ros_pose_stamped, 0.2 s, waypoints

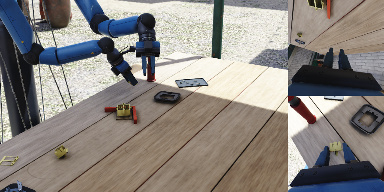R 510 133 65, 25 47 -85, 88 -47 1, 43. L 724 -54 206, 39 -57 -72, 81 59 -2, 21. Base. Camera 1517 -1319 740, -50 77 -39, 84 54 -2
right_pose: {position: {x: 0.5103, y: 0.1333, z: 0.0651}, orientation: {x: -0.823, y: -0.496, z: -0.240, w: 0.141}}
right_gripper: {position: 0.0433}
left_pose: {position: {x: 0.7242, y: -0.0538, z: 0.2057}, orientation: {x: 0.419, y: 0.829, z: -0.177, w: 0.326}}
left_gripper: {position: 0.0208}
base: {forward: 0.0000, left: 0.0000, turn_left: 0.000}

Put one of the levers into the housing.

right_pose: {position: {x: 0.5121, y: 0.1220, z: 0.0727}, orientation: {x: -0.810, y: -0.505, z: -0.257, w: 0.149}}
right_gripper: {position: 0.0335}
left_pose: {position: {x: 0.7144, y: -0.0450, z: 0.2069}, orientation: {x: 0.403, y: 0.837, z: -0.199, w: 0.312}}
left_gripper: {position: 0.0318}
base: {forward: 0.0000, left: 0.0001, turn_left: 0.000}
